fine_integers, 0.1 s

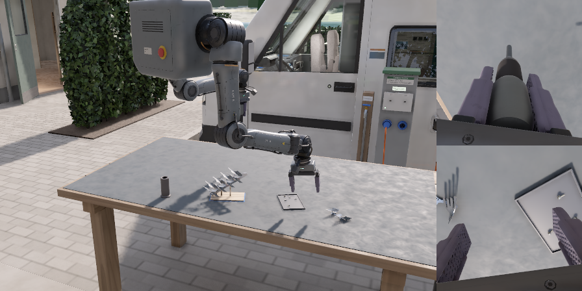R 399 -348 104, 16 -6 -99, -46 88 -13, 94. L 598 241 290, -1 0 -100, -100 1 1, 37. Base. Camera -932 -1284 820, 63 71 -31, 74 -67 -1
39943,-34812,10445,-7313,29103,-1459,9400,59836,24131,28991,22061,-22319,-111,3732,0,0,0

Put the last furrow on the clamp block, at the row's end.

41706,-39327,9131,-2945,29429,-1379,9400,59884,24115,29112,22042,-22306,-82,0,2,-11,-1
